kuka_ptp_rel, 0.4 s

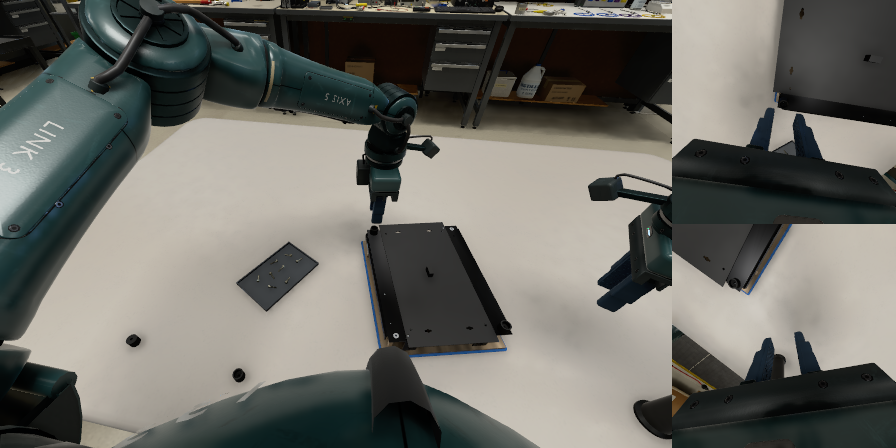R joints -32 121 23 118 -71 67 -26, 381 -331 913, -1 0 -100, 91 -42 -1, 30. L joints 108 1 -125 66 -58 68 -27, 535 5 874, 1 1 -100, -99 -17 -1, 28. Torso joints 325. Base. Head 10 45. Camera 110 13 1255, 70 12 -71, 17 -98 0

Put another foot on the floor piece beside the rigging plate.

R: PTP_REL {A1 -0.14, A2 -0.12, A3 -0.06, A4 -0.23, A5 0.00, A6 -0.04, A7 -0.29}
R: GRIP(30.5)
L: PTP_REL {A1 -0.16, A2 -0.28, A3 0.01, A4 -0.44, A5 0.04, A6 0.18, A7 -0.09}
SET_base({forward -15.1, left 40.2, turn_left -0.06})
